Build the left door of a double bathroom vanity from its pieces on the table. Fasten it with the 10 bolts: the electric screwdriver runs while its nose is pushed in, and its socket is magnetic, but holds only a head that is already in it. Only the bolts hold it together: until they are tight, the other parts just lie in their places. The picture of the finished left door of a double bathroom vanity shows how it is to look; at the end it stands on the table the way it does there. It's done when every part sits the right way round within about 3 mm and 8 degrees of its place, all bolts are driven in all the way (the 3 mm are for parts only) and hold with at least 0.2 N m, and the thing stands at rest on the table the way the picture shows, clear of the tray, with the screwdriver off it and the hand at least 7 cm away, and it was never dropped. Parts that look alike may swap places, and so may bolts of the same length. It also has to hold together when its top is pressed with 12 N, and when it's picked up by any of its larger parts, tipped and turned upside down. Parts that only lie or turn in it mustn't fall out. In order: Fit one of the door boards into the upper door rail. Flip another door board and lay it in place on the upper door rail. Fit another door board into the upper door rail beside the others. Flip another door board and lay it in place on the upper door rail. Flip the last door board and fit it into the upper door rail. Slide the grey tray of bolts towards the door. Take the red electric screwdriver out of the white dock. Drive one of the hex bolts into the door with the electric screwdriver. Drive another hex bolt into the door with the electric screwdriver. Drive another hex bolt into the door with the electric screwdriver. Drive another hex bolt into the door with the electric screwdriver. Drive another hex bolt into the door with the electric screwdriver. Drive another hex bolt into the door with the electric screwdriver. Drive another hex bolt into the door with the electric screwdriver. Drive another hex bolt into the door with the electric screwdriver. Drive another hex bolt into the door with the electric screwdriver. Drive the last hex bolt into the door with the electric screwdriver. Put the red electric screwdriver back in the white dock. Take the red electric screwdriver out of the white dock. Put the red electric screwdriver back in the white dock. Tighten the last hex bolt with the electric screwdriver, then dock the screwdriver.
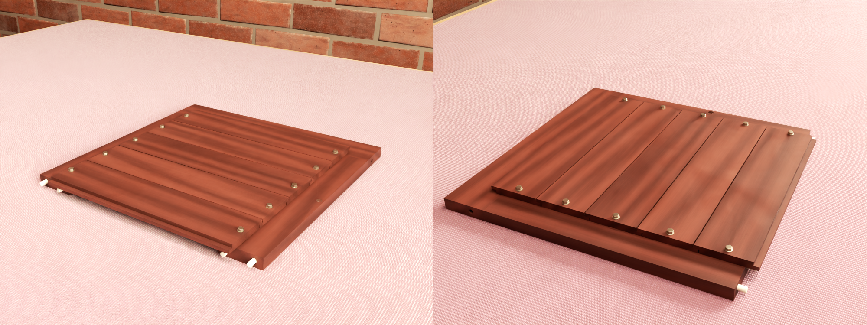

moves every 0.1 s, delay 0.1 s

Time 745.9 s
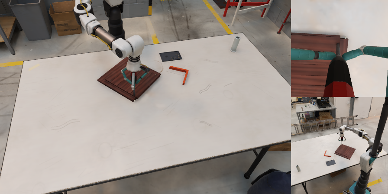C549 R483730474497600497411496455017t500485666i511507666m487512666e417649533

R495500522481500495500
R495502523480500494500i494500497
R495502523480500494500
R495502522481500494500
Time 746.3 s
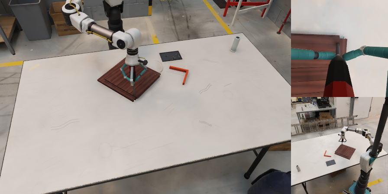C549 R482730477501597476410490456017t500485666i510508666m487511666e401648531

R497497518485500496500
R498491512i496498497
R501484503502500501500
R502481492512500503500i498498498m512483489
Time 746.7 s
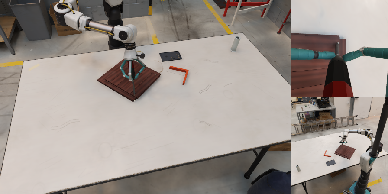C549 R481730482506590458410486459017t500484667i508508665m485510667e392647532

R505481484520500505500
R506483480525500506500
R507485479527500506500i498498499
R506488480526500506500
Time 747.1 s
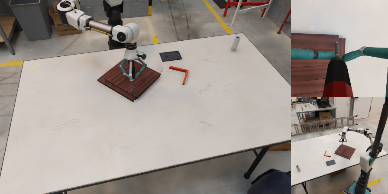C549 R482725478502596474410490457017t500484667i509508665m486510667e399646531

R505490485521500505500
hold
hold
R499496501501500500500i498497498
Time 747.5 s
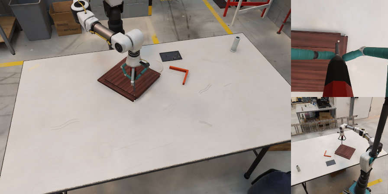C549 R483723474497600499411497455017t500484667i509508666m486510667e417645532

hold
Rt500514491m512483488
hold
hold
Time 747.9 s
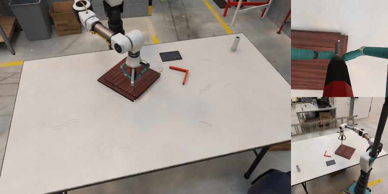C549 R483723474497600500411497455017t500483667i509507666m486510667e418645532

Ri499497499
hold
R500496502
Rm513483488e501505498
hold
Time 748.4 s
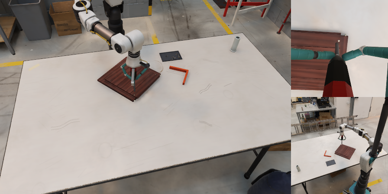C549 R483723474497600500411497455017t500483666i509507666m486510667e418645532

R500498502e499512495
R500498502
R499499502e499512496
R500497502
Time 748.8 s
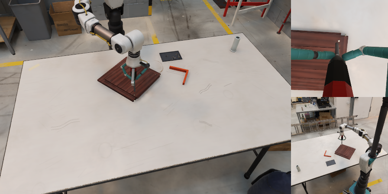C549 R483723474497600500411497455017t500483666i510507666m486510667e417648531

hold
Ri499497499
hold
hold
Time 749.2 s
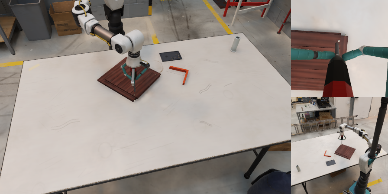C549 R483723474497600500411497455017t500483666i510506666m486510667e416649530

hold
Rm512483488
hold
B499499503
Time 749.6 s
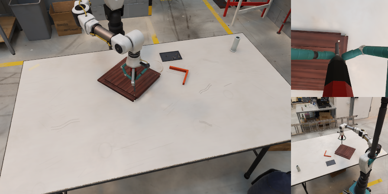C549 R483723474497600500411497455017t500483666i510506666m486510667e416649530

B498497511
B495494525
B492490539
B489487552
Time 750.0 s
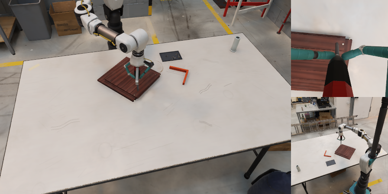C549 R490723477497600500413497451017t500483666i510506666m486510667e419649530

B487484562
B486482570
B485481576
B485480579
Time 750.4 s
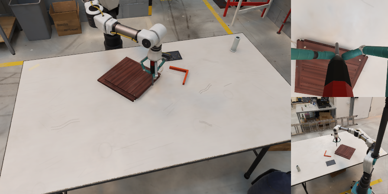C549 R514723489497600500423497436017t500483666i510506666m486510667e434649529

B484480579
B485481575
Rm513483488 B486483569
B488485561
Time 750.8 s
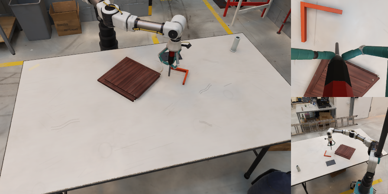C549 R543723512497600499441497419017t500483666i510506666m486510667e458649532

B490487550
B493491537
B495494522
hold
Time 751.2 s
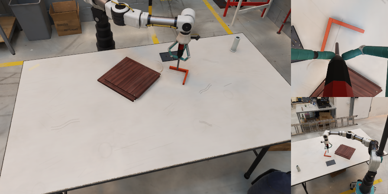C549 R554723524497600498450497413017t500483666i510506666m486510667e466649535

hold
Ri499498500
hold
hold
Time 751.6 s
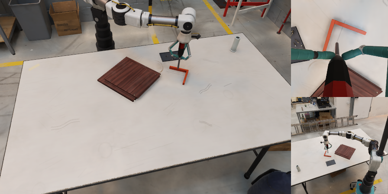C549 R554723526497600498451497413017t500483666i511505666m486510667e467649535

Ri498499499
hold
Rm512483488
hold
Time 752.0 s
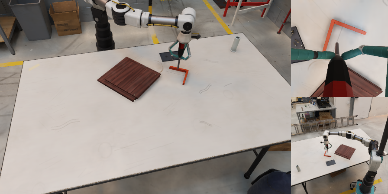C549 R554723525497600498451497413017t500483666i510505666m486510667e467649535

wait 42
Ri498500499
hold
hold
hold
Ri498499499
hold
R498497506500504500500
R495497516500514500500
R492497527500524500500
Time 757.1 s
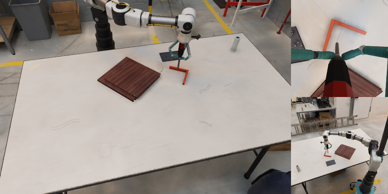C549 R554723525497600498450497413017t500483666i510506666m486510667e467649535

R490497536500532500500
R488496540500537500500
R488496543500539500500
R489497544500540501500
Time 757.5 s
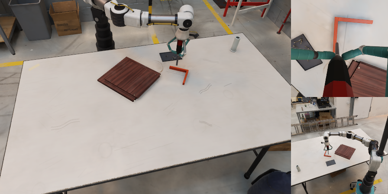C549 R552723535497600499426497432017t500483666i510506666m486510667e465650533

R489497544500540501500
R490498544500540501500
R490500544500540501500
R490504543500539501500
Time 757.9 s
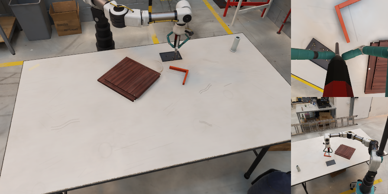C549 R549723549496600500405496470017t500483666i510506666m486510667e464652533

R491509540500536501500
R493511533500530501500
R495508522500519501500
hold
